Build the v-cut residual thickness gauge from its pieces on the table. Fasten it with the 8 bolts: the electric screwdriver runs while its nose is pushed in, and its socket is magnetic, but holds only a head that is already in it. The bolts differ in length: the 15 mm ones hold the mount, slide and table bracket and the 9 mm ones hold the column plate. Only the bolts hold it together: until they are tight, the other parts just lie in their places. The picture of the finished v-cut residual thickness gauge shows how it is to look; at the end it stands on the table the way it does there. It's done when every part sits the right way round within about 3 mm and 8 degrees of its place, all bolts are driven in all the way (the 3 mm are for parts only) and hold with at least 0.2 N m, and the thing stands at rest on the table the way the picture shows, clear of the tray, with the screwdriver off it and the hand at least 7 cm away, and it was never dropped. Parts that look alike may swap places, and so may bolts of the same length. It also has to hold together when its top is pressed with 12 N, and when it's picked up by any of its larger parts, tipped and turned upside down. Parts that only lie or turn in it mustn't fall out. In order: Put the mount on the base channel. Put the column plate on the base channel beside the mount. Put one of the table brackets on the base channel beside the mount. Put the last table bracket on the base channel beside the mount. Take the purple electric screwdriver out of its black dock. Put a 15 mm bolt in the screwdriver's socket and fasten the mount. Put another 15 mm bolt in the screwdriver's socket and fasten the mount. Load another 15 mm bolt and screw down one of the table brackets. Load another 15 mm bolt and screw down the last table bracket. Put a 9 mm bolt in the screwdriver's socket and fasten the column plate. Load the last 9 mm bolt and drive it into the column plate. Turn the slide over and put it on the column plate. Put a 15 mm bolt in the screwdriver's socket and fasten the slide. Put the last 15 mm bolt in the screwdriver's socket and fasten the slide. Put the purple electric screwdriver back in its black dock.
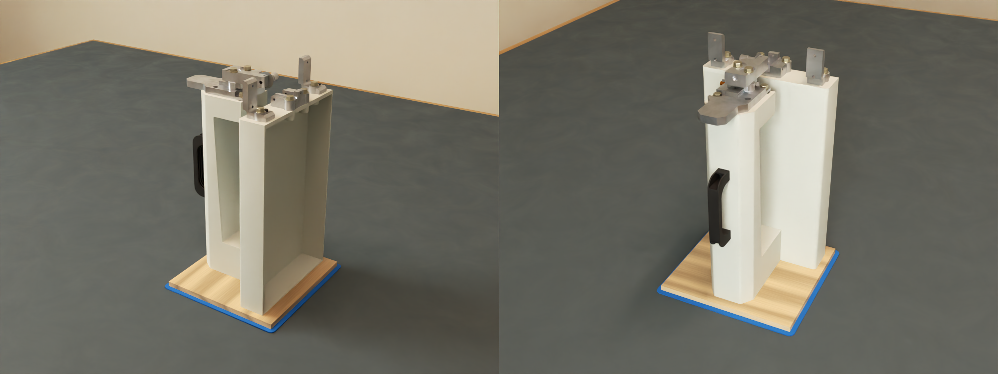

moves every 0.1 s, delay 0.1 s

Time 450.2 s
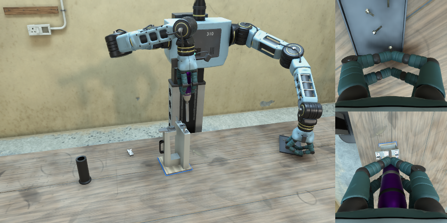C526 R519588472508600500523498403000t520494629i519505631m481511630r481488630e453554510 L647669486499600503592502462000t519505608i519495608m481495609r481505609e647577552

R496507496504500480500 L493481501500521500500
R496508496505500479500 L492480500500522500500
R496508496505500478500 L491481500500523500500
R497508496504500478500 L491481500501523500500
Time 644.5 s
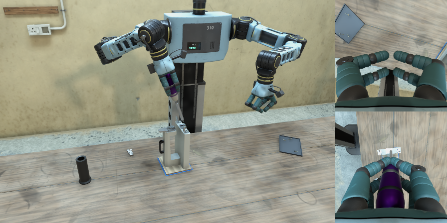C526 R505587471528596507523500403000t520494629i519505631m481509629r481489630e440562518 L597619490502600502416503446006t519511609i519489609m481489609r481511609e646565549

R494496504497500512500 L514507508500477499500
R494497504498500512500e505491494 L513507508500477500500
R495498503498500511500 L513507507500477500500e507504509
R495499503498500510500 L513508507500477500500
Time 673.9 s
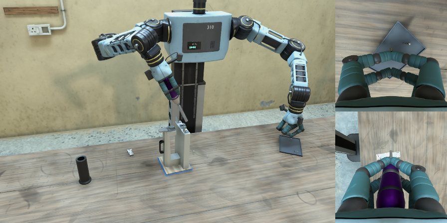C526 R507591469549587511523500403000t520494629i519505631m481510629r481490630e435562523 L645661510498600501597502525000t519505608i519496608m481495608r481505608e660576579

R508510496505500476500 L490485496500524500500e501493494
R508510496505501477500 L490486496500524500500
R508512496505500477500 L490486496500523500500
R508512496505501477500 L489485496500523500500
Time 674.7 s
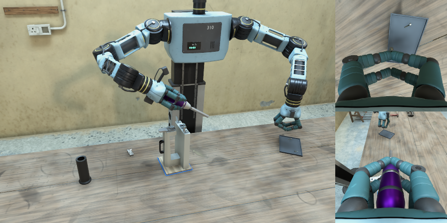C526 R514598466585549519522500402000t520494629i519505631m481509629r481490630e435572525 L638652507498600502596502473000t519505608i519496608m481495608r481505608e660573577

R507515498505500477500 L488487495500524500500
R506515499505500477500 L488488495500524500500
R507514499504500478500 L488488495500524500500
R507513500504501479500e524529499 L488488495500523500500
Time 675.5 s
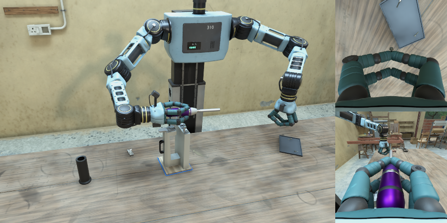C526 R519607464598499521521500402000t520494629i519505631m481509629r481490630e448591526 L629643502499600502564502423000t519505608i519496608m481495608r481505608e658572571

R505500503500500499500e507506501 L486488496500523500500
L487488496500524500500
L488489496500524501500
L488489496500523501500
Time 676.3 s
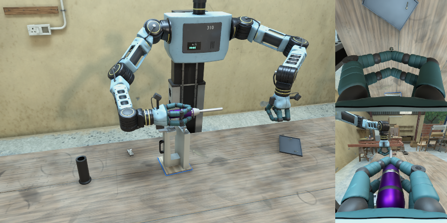C526 R521607465598498521521500402000t520494629i519505631m481509629r481490630e449593526 L619635499500600502513502401000t519505608i519496608m481495608r481505608e656570565

L487489495500523500500
L486489495500524500500
L486489495500524500500
L486489495500524501500
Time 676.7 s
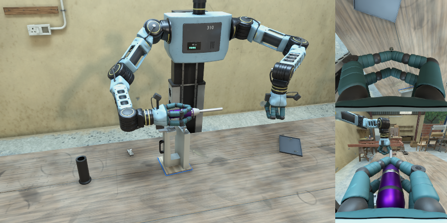C526 R521607465598498521521500402000t520494629i519505631m481509629r481490630e449592526 L615632497501600502488503401000t519505608i519496608m481495608r481505608e654570562

L486490495500523501500
L486490495500523500500
L486490495500523500500
L486490496500523500500e493493488
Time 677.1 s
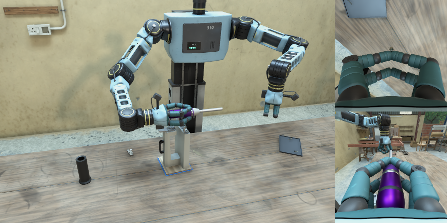C526 R521607465598498521521500402000t520494629i519505631m481509629r481490630e449592526 L609628495502600502458503409000t519505608i519496608m481495608r481505608e651569558

L485490496500523501500
L486490495499523500500
L486490495500524500500
L486490495500524500500
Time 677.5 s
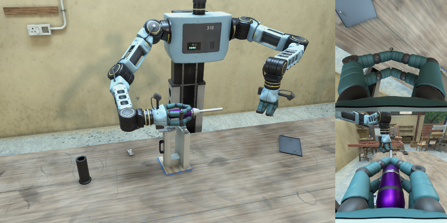C526 R521607465598498521521500402000t520494629i519505631m481509629r481490630e449593526 L604625493502600502434503425000t519505608i519496608m481495608r481505608e649566554

L486490495500523501500
L486489495500523501500
L486490495500523500500
L486490496500524500500
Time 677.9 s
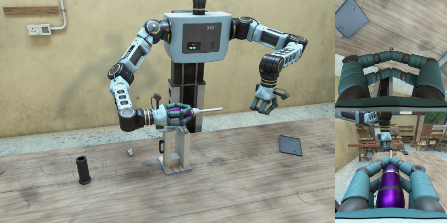C526 R521607465598498521521500402000t520494629i519505631m481509629r481490630e449593526 L600622491502600502418503443000t519505608i519496608m481495608r481505608e647565551

L485491495500523500500
L486491495500523500500
L485491495500523500500
L486491496500524500500
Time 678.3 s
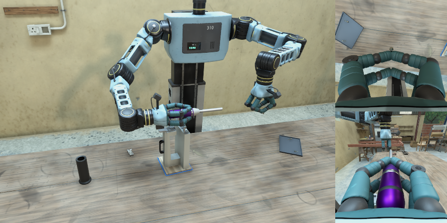C526 R521607465598498521521500402000t520494629i519505631m481509629r481490630e449593526 L595619489503600502404503471000t519505608i519496608m481495608r481505608e643564546

L486490496500524501500
L486491495500523501500
L486491495500523500500
L486492495500523500500
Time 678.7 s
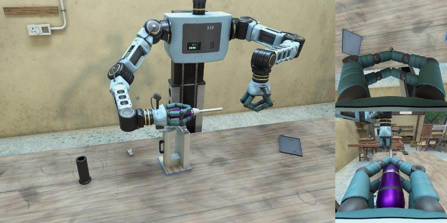C526 R521607465598498521521500402000t520494629i519505631m481509629r481490630e449593526 L590616487503600501400503499000t519505608i519496608m481495608r481505608e639562543

L486491495500524500500
L485491494500523500500
L485492494500523500500
L485492494499523500500
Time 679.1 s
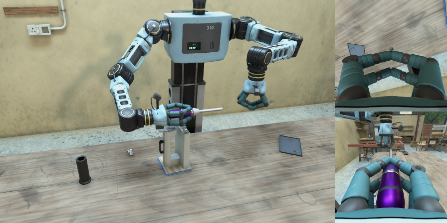C526 R521607465598498521521500402000t520494629i519505631m481509629r481490630e449593526 L585613484503600501404503527000t519505608i519496608m481495608r481505608e634561540

L485492495499524501500
L485491495500523501500t500493495
L485492495500523500500
L485492495500523500500
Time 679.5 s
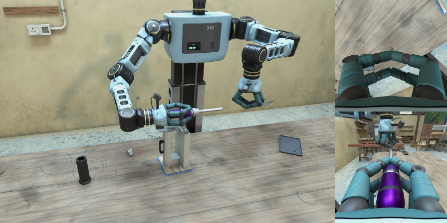C526 R521607465598498521521500402000t520494629i519505631m481509629r481490630e449593526 L580611482503600500414503550000t519505608i519496608m481495608r481505608e631559538

L485493495500524500500
L486493495500524500500
L486494495500523500500
L486494495500523500500
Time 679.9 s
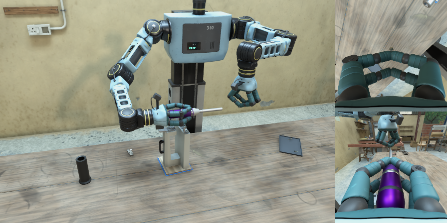C526 R521607465598498521521500402000t520494629i519505631m481509629r481490630e449593527 L575608480503600500431503572000t519505608i519496608m481495608r481505608e626558535

L486494495500523500500
L486495495500523500500
L487497495500522500500
L488499496500520501500
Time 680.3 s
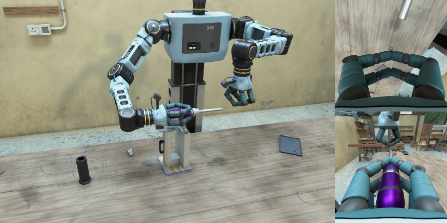C526 R521607465598498521521500402000t520494629i519505631m481509629r481490630e449593527 L570607477503600499454502589000t519505608i519496608m481495608r481505608e620556533

L491499498500516501500
L494499499500512500500
L496499500500507500500
hold
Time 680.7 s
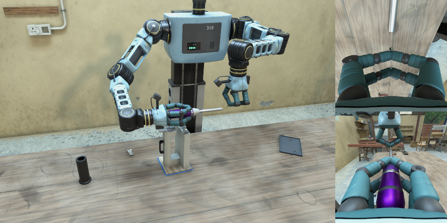C526 R521607465598498521521500402000t520494629i519505631m481509629r481490630e449593527 L566606475503600499474502597000t519505608i519496608m481495608r481505608e616556531

hold
hold
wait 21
R502498502
R503498503
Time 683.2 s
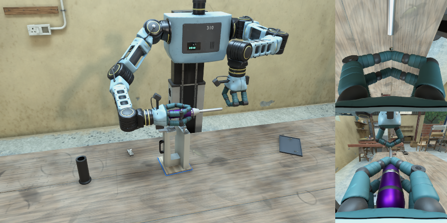C526 R521607465598498521521500402000t520494629i519505631m481509629r481490630e449593527 L566606475503600499476501597000t519505608i519496608m481495608r481505608e616556531

R505497503
R506496504e505505501
R507494504
R508494504
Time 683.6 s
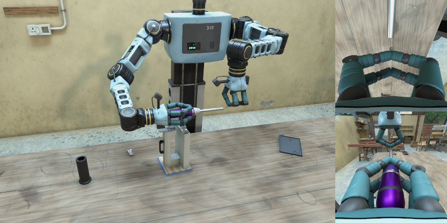C526 R522607465598498521521500402000t520494629i519505631m481509629r481490630e450594527 L566606475503600499476501597000t519505608i519496608m481495608r481505608e616556531

R508494504
R506495503
R504496502
R503497502
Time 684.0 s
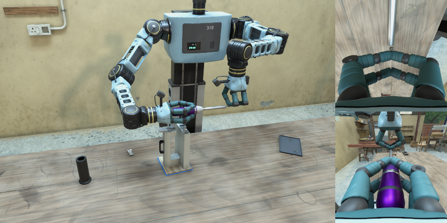C526 R524605466598498521521500402000t520494629i519505631m481509629r481490630e450594528 L566606475503600499476501597000t519505608i519496608m481495608r481505608e616556531

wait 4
Li500511490
hold
hold
R501499502
R503499503
R504499503
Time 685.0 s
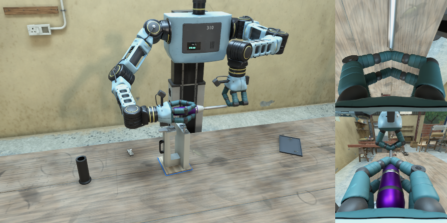C526 R525605466598498521521500402000t520494629i519505631m481509629r481490630e450594528 L566606475503600499476501597000t519505608i519496608m481495608r481505608e616556531

R506499503
R506499503
R506498503
R507498504
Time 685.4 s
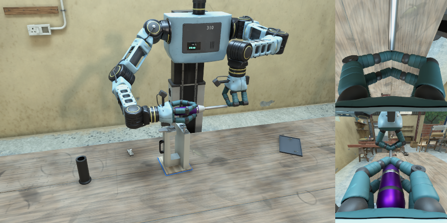C526 R526605466598497521521500402000t520494629i519505631m481509629r481490630e450595528 L566606475503600499476501597000t519505608i519496608m481495608r481505608e616556531

R507498504
hold
R505499503
hold
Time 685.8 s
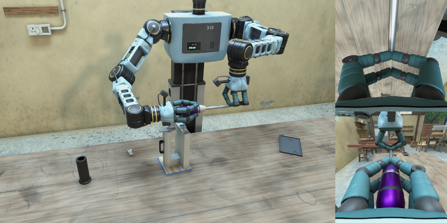C526 R527605467598498521521500402000t520494629i519505631m481509629r481490630e450595528 L566606475503600499476501597000t519505609i519495609m481495608r481505608e616556531

hold
R502498503
R500498502
R498498502
hold
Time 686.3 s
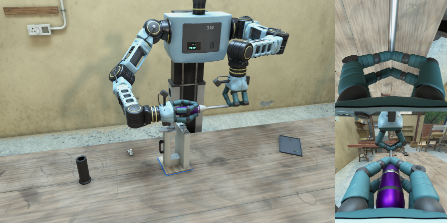C526 R527605467598498521521500402000t520494629i519505631m481509629r481490630e450595528 L566606475503600499476501597000t519505609i519495609m481495608r481505608e616556531

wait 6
Lt500495496i500509493m500509493r500491493
Lt500498499i500503498m500503498r500497498
Lt500501500i500499500m500499500r500501500
Lt500503500i500496500m500497500r500503500
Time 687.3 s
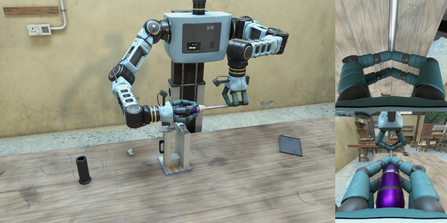C526 R526605467598498521521500402000t520494629i519505631m481509629r481490630e450595528 L566606475503600499476501597000t519505609i519495609m481495609r481505609e616556531

Lt500505500i500495500m500496500r500504500
hold
Lt500503500i500497500
Lt500502500
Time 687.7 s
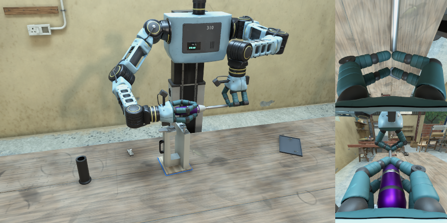C526 R526605467598498521521500402000t520494629i519505631m481509629r481490630e450595528 L566606475503600499476501597002t519509609i519491609m481491609r481509609e616556531

Lt500502500
R500499501
R498498501
R495497500500500501500
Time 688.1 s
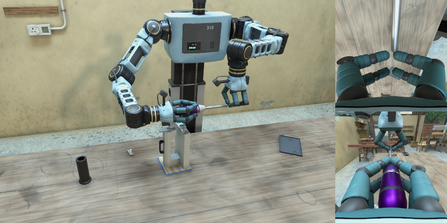C526 R526605467598498521521500402000t520494629i519505631m481509629r481490630e450595528 L566606475503600499476501597005t519511609i519490609m481490609r481510609e616556531

R493496500499500503500 Lm500499500r500501500
R492494499498500506500 Lt500499500i500499500
R493492500498500510500
R495488500497501515500
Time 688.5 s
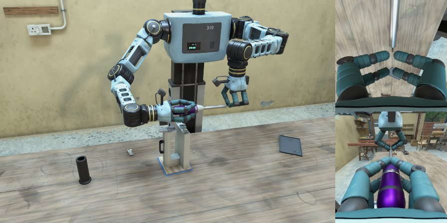C526 R524604466598501521521499402000t520494629i519505631m481509629r481490630e449593528 L566606475503600499476501597006t519511609i519490609m481489609r481510609e616556531

R497485502496500519500
R499482502495500521500
R499482502495500522500
R499482502495500522500
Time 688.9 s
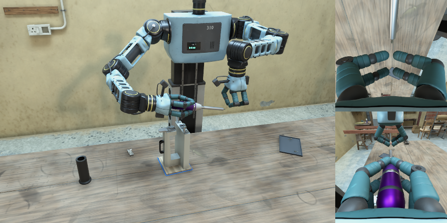C526 R523600466595524521522500402000t520494629i519505631m481509629r481490630e442585526 L566606475503600499476501597006t519511609i519489609m481489609r481511609e616556531

R499482503495500522500
R498482503495500522500
R498482503495500522500
R496483503495500522500
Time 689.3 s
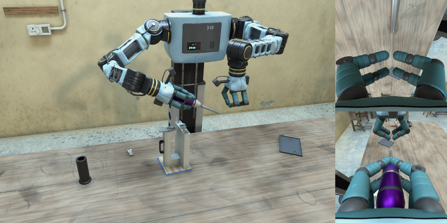C526 R522595466585549519522499402000t520494629i519505631m481509629r481490630e440577524 L566606475503600499476501597006t519511609i519489609m481489609r481511609e616556531

R496484504495500523500
R496485504495500523500
R495485503495500523500
R495485503495500522500
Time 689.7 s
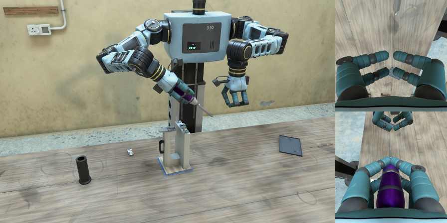C526 R520591467568571515522499402000t520494629i519505631m481509629r481490630e441571520 L566606475503600499476501597006t519511609i519489609m481489609r481511609e616556531

R493486504495499522500e509480487
R492488504495499522500
R491489504495500522500
R491490504495500523500
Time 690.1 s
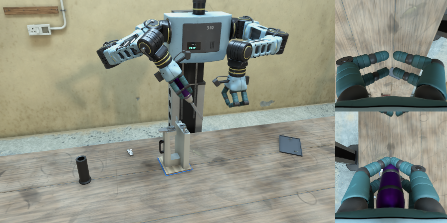C526 R517588467550586511523500403000t520494629i519505631m481509629r481490630e443566517 L566606475503600499476501597006t519511609i519489609m481489609r481511609e616555531

R491491504495500523500
R491494504496500523500
R491496505496500522500e512484491
R492500504496499519500e508483493
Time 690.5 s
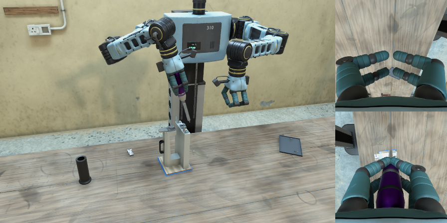C526 R512586468525597506522500403000t520494629i519505631m481509629r481490630e447561513 L566606475503600499476501597006t519511609i519489609m481489609r481511609e616555531

R493503504496499516500e505483495
R495507503498500511500
R498506502499500507500e503492498
R500507502
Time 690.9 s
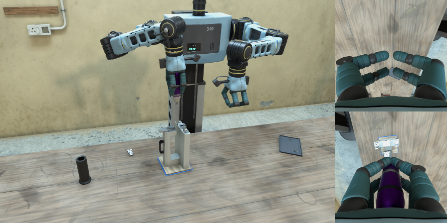C526 R509587469505600501523500403000t520494629i519505631m481509629r481490630e448556512 L566606475503600499476501597006t519511609i519489609m481489609r481511609e616556531

R501505502
R501503502499500501500
hold
hold
